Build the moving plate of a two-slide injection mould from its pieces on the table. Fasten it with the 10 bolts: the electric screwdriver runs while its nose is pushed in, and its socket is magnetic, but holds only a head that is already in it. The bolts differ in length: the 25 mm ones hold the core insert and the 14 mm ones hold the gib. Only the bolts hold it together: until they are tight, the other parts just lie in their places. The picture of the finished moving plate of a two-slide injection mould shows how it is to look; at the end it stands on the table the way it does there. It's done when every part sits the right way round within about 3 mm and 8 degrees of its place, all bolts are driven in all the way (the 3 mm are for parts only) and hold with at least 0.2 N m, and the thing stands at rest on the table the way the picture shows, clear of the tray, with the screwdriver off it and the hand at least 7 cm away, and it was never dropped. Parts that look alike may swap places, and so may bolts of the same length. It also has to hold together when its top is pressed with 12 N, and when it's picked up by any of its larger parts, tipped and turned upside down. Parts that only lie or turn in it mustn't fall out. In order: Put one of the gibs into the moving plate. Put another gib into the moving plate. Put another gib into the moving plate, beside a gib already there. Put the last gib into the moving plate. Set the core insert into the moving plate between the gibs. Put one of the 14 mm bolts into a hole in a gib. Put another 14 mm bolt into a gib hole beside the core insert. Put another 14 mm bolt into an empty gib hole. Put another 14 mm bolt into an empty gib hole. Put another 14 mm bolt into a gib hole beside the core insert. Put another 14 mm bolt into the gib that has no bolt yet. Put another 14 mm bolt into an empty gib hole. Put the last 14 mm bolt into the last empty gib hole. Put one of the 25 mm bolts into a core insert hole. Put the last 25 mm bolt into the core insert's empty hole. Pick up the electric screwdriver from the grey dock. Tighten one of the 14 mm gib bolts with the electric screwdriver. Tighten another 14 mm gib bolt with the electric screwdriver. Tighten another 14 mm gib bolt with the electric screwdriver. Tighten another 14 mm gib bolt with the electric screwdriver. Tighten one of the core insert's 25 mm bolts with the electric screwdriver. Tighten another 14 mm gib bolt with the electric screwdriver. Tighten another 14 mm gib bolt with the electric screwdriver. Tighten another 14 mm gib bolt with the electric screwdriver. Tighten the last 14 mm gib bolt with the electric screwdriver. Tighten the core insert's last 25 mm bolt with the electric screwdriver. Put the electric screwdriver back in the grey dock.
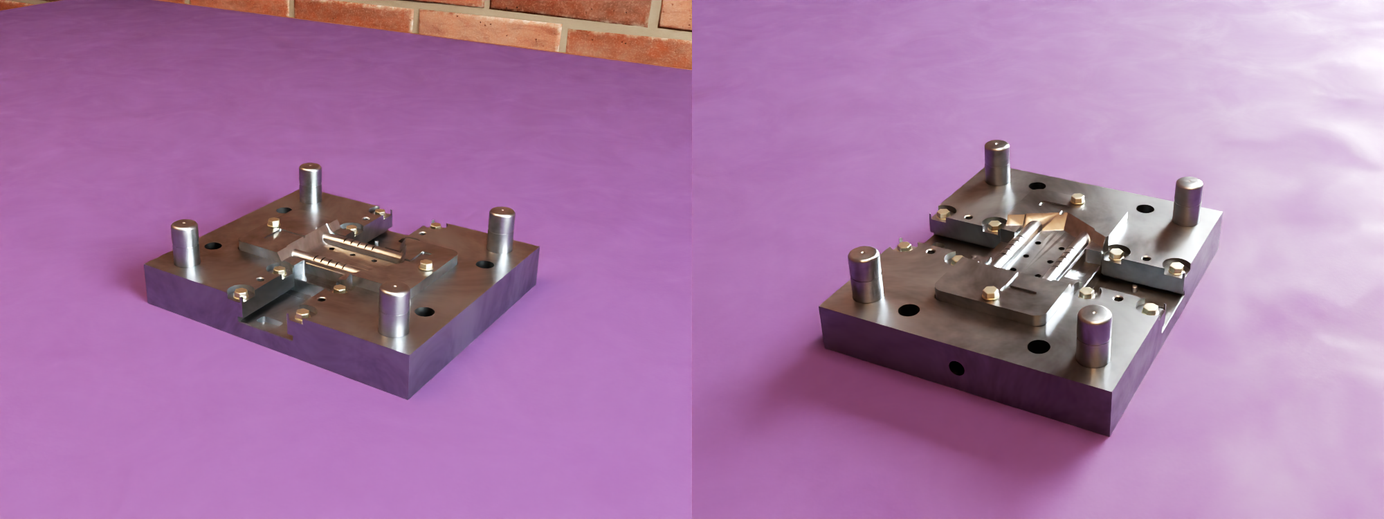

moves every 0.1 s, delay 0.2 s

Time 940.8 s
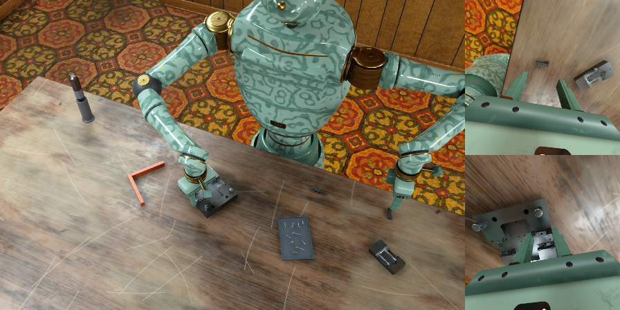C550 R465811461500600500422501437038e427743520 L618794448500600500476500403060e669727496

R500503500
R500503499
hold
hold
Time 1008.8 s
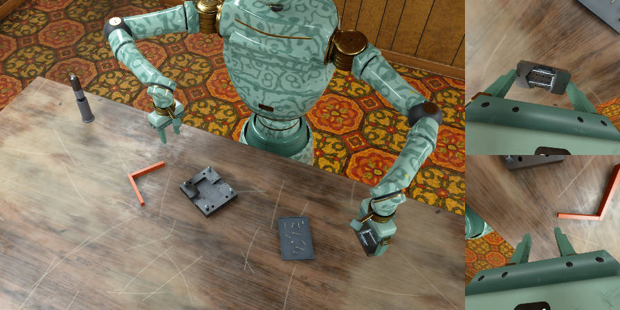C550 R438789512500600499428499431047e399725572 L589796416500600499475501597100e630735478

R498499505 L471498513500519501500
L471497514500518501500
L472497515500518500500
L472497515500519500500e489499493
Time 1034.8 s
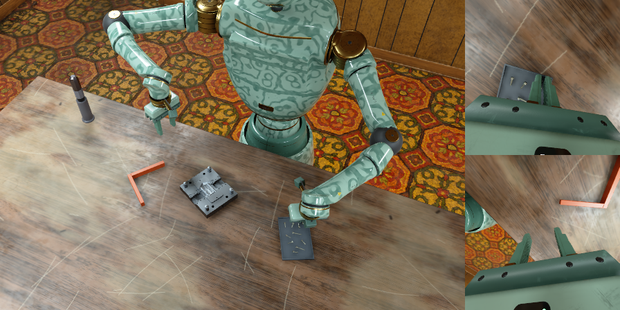C550 R435788518500600500429500430047e398724579 L547813445496594534599501511006e605752471

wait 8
R501499500500499500468
R505500497500497499500 L500498501
R511500492501494498500 L500495501
R520500484502489497500 L500486501
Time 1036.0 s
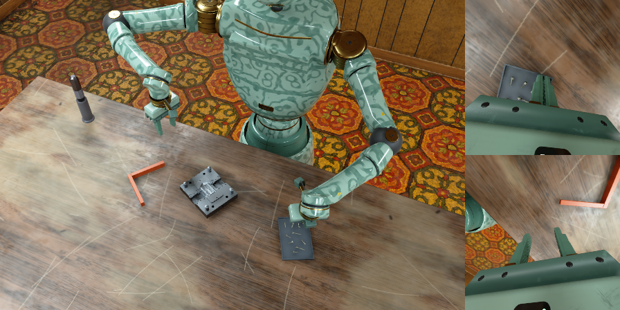C550 R436788518500600500429500429047e398724578 L547813445496594534599501511001e605752471

R529500477503484495500 L500478501499501501500
R536500472503480493500 L496474504496504505500
R538500471502478492500 L490476508491508511500
R539500470502478492500 L481483514484513518500
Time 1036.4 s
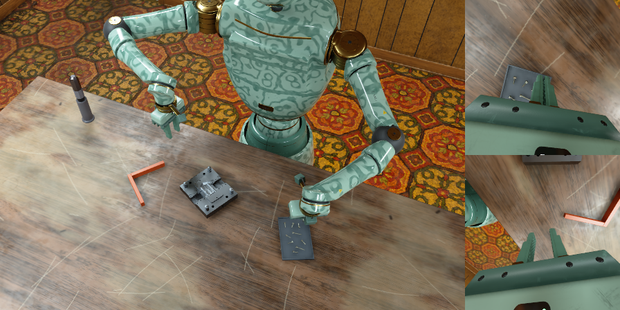C550 R443788512504600503441505419015e400725568 L547808445495594533599501511001e607749470

R539500470501478492500 L475491519478518523500
R540500469500478491500 L472496521473521525500
R539500470500478490500 L471497522469521524500
R539499469500478490500 L470497523466520522500
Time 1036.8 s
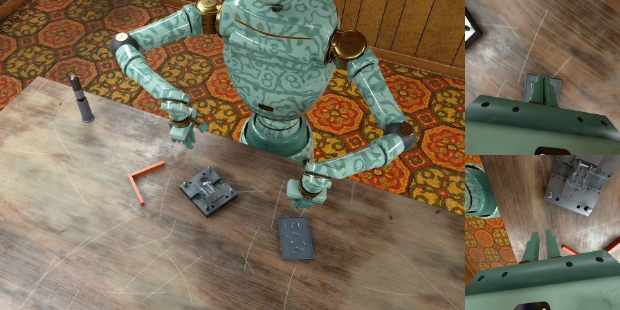C550 R460789499514599510471514405015e409728550 L540801451478596515597524489001e617751475

R540500469499478490500 L470495523464520520500
R540500469498479490500 L471494522462518517500
R539499469498480489500 L471493523460516514500
R539499469497479489500 L471493521462513512500
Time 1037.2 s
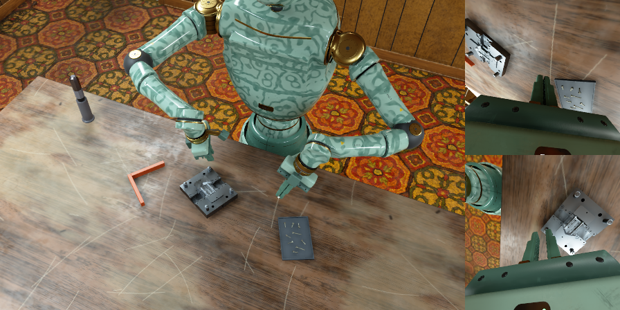C550 R477789485523596517505517401015e422733534 L528801460449584481577535447001e626759485

R539499470496479488500 L473494517466509509500
R538499470496480488500 L475496508475506506500
R535499471496482489500 L478498499486503503500
R527499477497486492500 L483500494494501501500
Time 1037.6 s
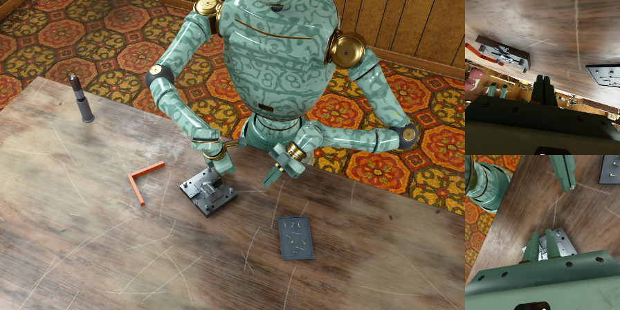C550 R496789471534591524540509409015e445738520 L515799468430554453559507420001e625774495

R518499485497491494500 L489500494
R509499492498496497500 L494500498
hold
hold
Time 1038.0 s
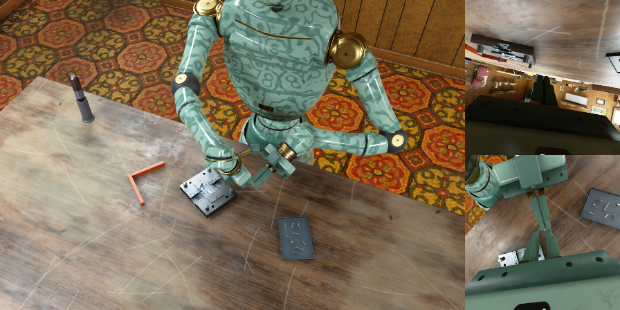C550 R506788463539588528556502417015e459739516 L509798465428548450558500418001e620777494

R499500500499500500500
hold
hold
hold
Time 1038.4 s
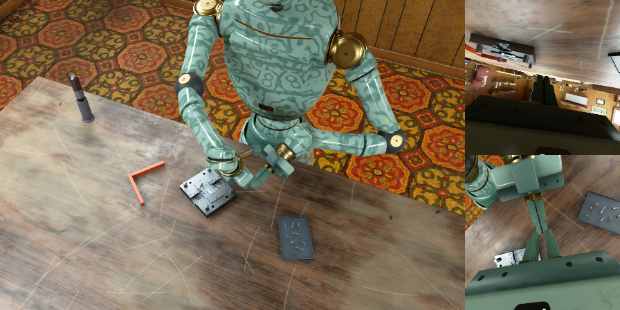C550 R507789462540587528557500418015e461739516 L509799465429549450558500418001e620777494

L500499500
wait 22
R501501501
R502504502
R503507503
R503509504
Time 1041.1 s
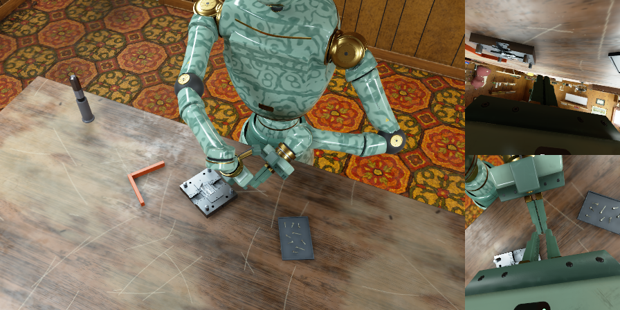C550 R507789462540588528557500418015e460739516 L508798465429549450558501419001e620777494

R503509504
R503507503
hold
R501502501
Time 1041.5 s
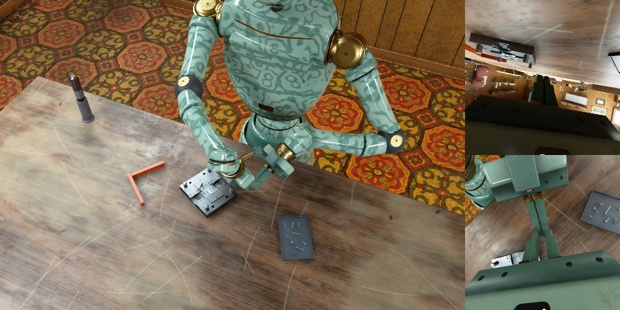C550 R509793463540587528557500418015e460741516 L508798465429549450558501419001e620777494

hold
hold
R500499501500500500485
hold
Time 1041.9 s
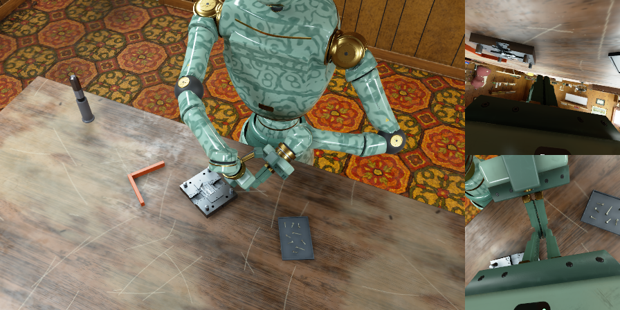C550 R509794464540587528557500418015e460742516 L508798465429549450558501419001e620777494

hold
hold
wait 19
L500500500500500500514
L500500500500500500507
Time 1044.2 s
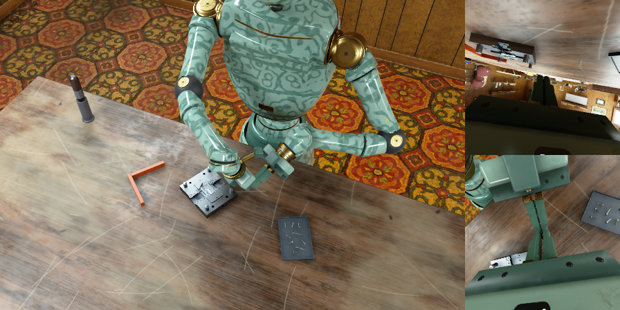C550 R509794464540587528557500418006e460742516 L508798465429549450558501418001e620777494

hold
L502498502
R501498500 L505496504
R500497501 L509494506501499501500
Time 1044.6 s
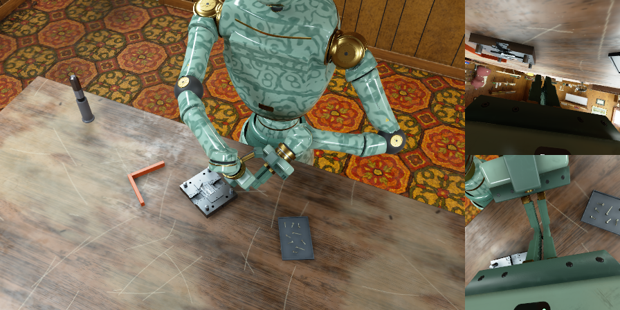C550 R509794464540587528557500418006e460742516 L508799465429549450558501418007e620777494

R498496501500498501500 L513492506504498502500
R490498504499494501500 L514493500512494504500
R481502507499488501500 L513497491521488507500
R470507510499481500500 L511501484528483509500
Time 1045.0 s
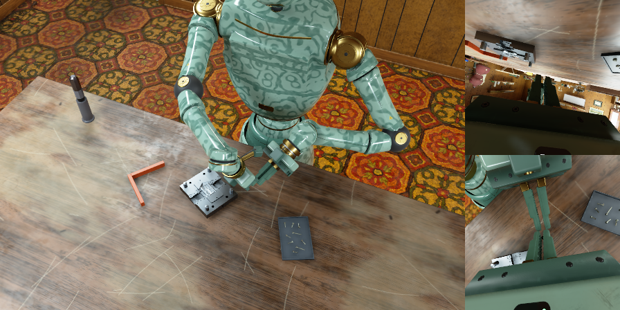C550 R508793464538588529559500419006e460742516 L513796467429549450560506420007e623776495

R461511513500476500500 L511504479533479510500
R458513513500474501500 L510504477534477511500
R460514513501474501500 L510504477534475510500
R468515510501479500500 L510503477534474509500
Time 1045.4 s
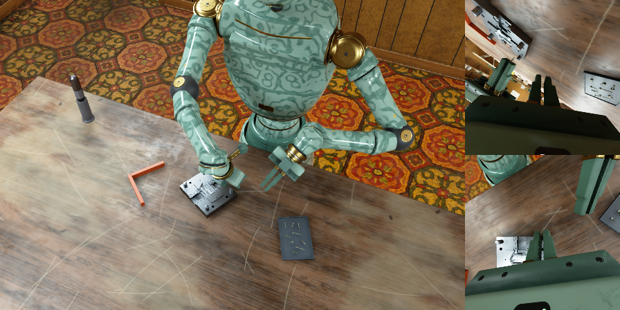C550 R495796468529588537579499439006e456743517 L517796460433560455574544449007e625773494

R478516507501486500500 L510503476533473508500
R488515504500492500500 L510504476532471507500
R495511502 L511504477531470506500
R499506501 L511503477530469505500
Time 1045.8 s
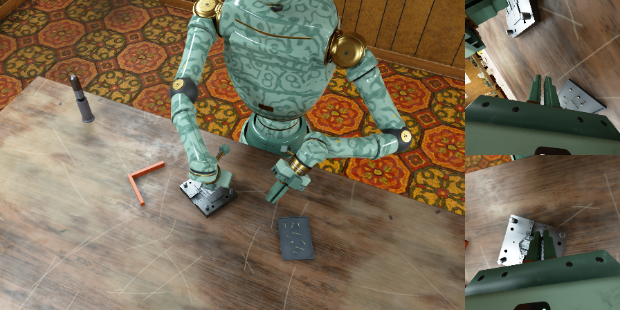C550 R483803472518588544593499463006e456746518 L521797449441573464573566515007e621772490

L510503478529468505500
L510503477528467503500
L511503477527466502500
L511503477526466501500
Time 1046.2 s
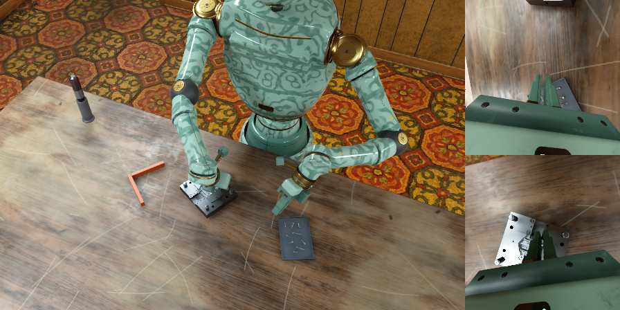C550 R483805472518588544593499464006e456747519 L524798439449581472552555565007e618770487

L511502477525464501500e483494487
L510503478523464500500
L510504479521465499500
L509508482517471498500
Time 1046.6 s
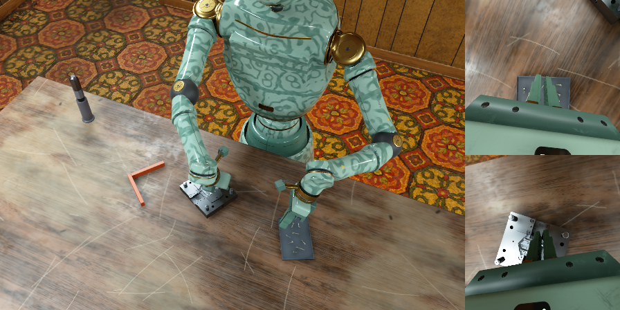C550 R483805472518588544593499464006e456747519 L530800427460590482502520598007e610767480

L506513488512479498500
L503515494507488499500
L502511498
L501507500
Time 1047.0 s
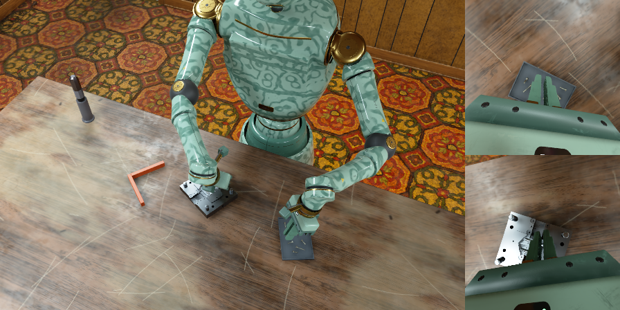C550 R483805472518588544593499464006e456747519 L532804421467594489471502596007e605765477

L500504500
hold
L500501501
hold
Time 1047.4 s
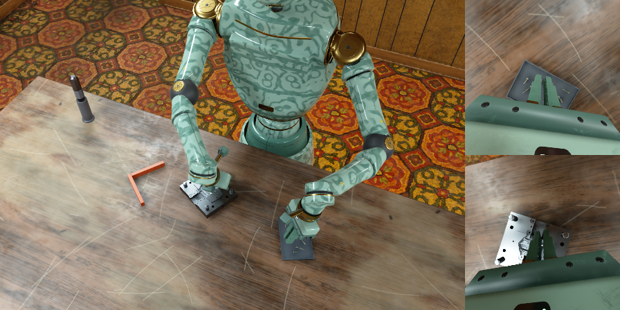C550 R483805472518588544593499464006e456747519 L533807420467594489470501595007e604766477

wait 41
R500500500 L500500501
R500501500 L500503501
R500502501 L501506501
R500504501 L501509501501500499500
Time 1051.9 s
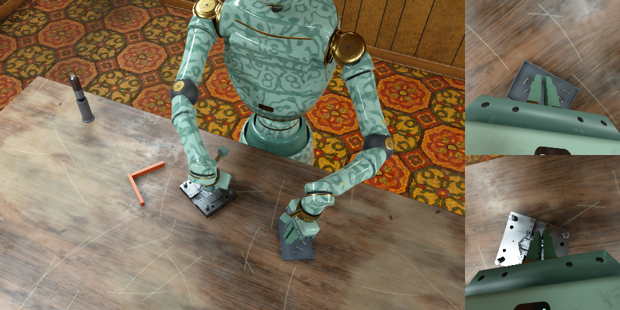C550 R483805472518588544593499464006e456747519 L533808420467594489470501595007e604766477

R499505501 L501510501
R500504500 L500509501
R500503500 L501506501
hold
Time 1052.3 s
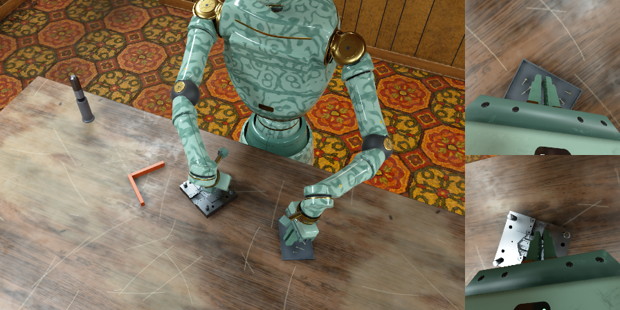C550 R482807472518588544593499464006e456748519 L533811421468594490470500595007e604767478

L500501500
R500500501
hold
hold
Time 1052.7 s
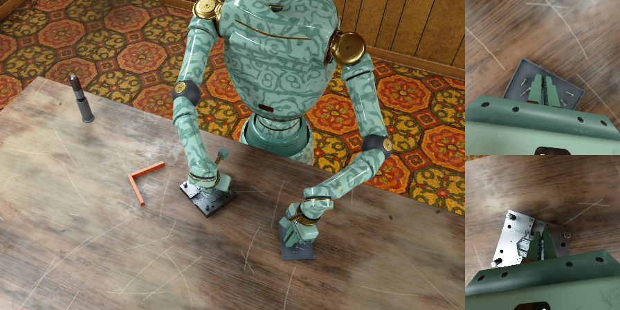C550 R482808472518588544593499464006e457749519 L533813421467594490470500595007e603768478

R500500500 L500499501500500500493
hold
hold
hold
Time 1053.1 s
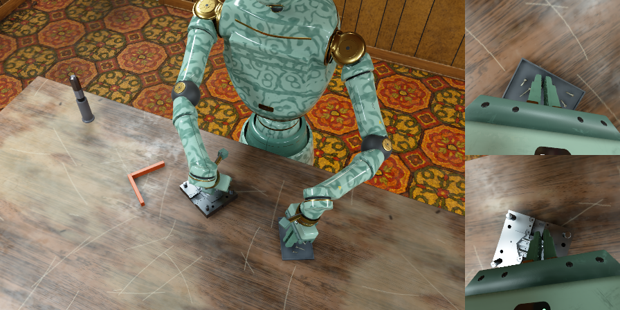C550 R482808472518588544593499464006e457749519 L533813421468594490470500595002e603768478

hold
hold
R500500501
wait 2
R501500500
R501501500
hold
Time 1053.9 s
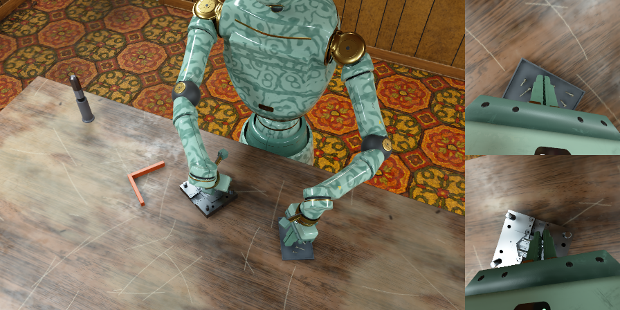C550 R482808472518588544593499464006e457749519 L533813421468594490470500595001e603768478

hold
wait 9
L501500500
hold
hold
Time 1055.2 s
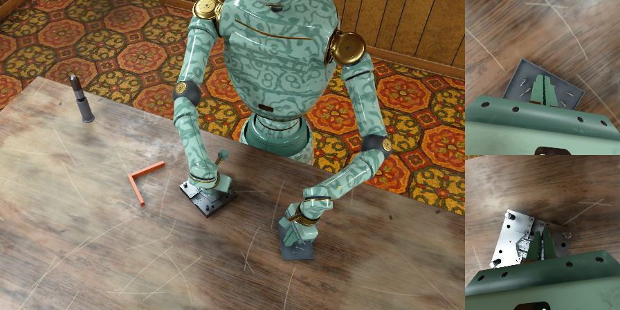C550 R482809472517588544593500464006e458749519 L533813421468594490470500595001e603768478

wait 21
L500499501
R500500501 L500496501
R500501501 L500490500
R500502501 L500481500500499501500
R500502500 L499475503502497502500
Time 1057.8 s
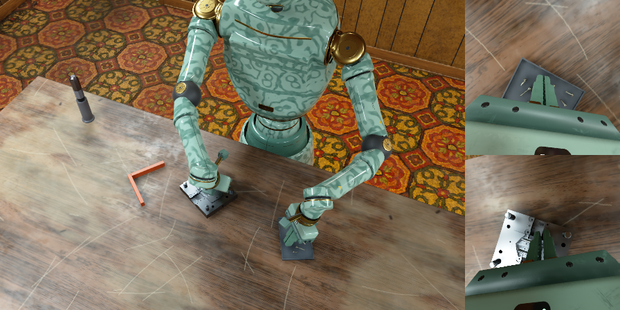C550 R482809472518588544593500464006e457749519 L533813421468594490470500595001e604768478

L497474507507490503500
R500500500500500500514 L494478512514483506500
R500500500500500500505 L491487518521475508500
L488493522526469509500
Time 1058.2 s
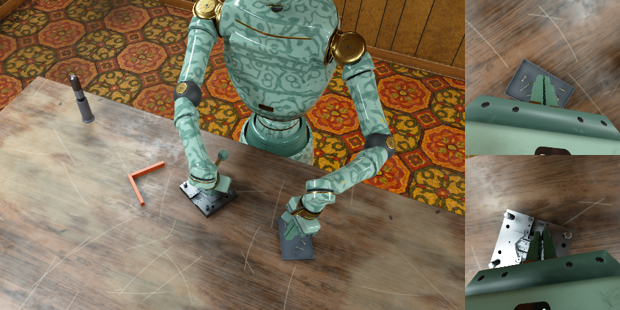C550 R482809472518588544593500464006e458749519 L533804422466593491463495593001e605765477

R500500501 L487496524529467509500
R501499500 L487497524531467507500
R501497500e498495499 L487498524533468505500
R501492500 L487497524534469503500
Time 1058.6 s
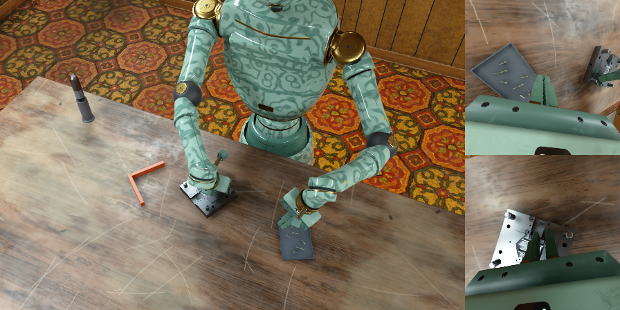C550 R482810472518588544593500464012e458749519 L529800430455589506432461563001e607763476

R501483500500501500500 L488497523535471502500
R502477500499504501504 L489497523537472500500
R505476499498510503500 L488496523537473498500
R508479498497517504500 L488496524538475495500
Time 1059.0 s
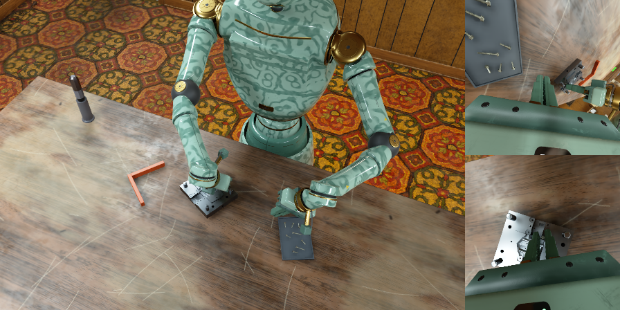C550 R483805472518588544593500463011e455746518 L523800441441576527420441494001e608764477

R512486497496524505500 L488496524539477494500
R514491496495529506500 L488496523539479493500
R515493495495531505500 L487496523536482492500e497506503
R515493495495532504500 L486496522530486493500
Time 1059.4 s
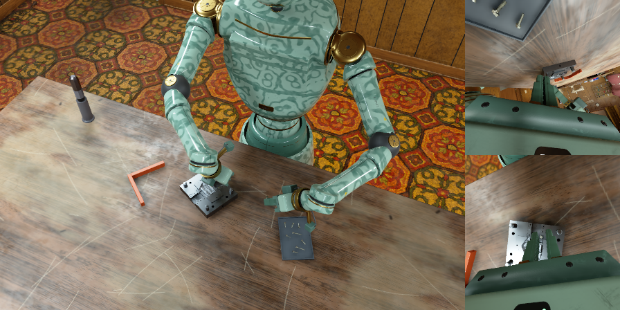C550 R485798471522591536582503443015e448743520 L519800450434563541427461444001e608764478

R515494496496532502500 L484497519519491495500
R515494496496532501500 L484498516510496497500
R515493495497532500500 L487499512
R515492495497532498500 L492500508
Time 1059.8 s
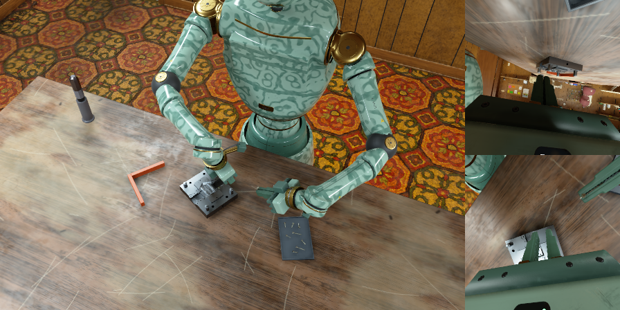C550 R491795469528594517548502412015e441742523 L514799460430549551440497420001e606767479

R515492495497533497500
R515493495498533495500 L499499501
R515493495498532494500
R515493496498531493500
